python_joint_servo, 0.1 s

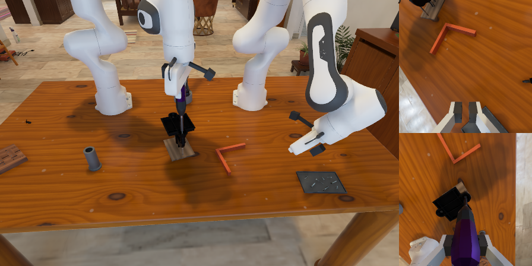R joints 23 -3 20 126 1 56 -33, 444 -6 301, 0 0 -100, 96 -26 0, 32. L joints -5 21 -6 124 34 64 2, 544 380 122, -25 -53 -81, -65 71 -27, 9. Camera 1118 3 669, -78 6 -63, 7 100 1
right.servo_j([0.394, -0.045, 0.348, 2.204, 0.018, 0.979, -0.570])
right.gripper.move(0.032)
left.servo_j([-0.096, 0.370, -0.107, 2.156, 0.601, 1.116, 0.040])
left.gripper.move(0.009)

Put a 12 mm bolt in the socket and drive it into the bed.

right.servo_j([0.394, -0.041, 0.349, 2.209, 0.016, 0.970, -0.568])
right.gripper.move(0.024)
left.servo_j([-0.082, 0.382, -0.130, 2.155, 0.525, 0.997, -0.006])
left.gripper.move(0.010)
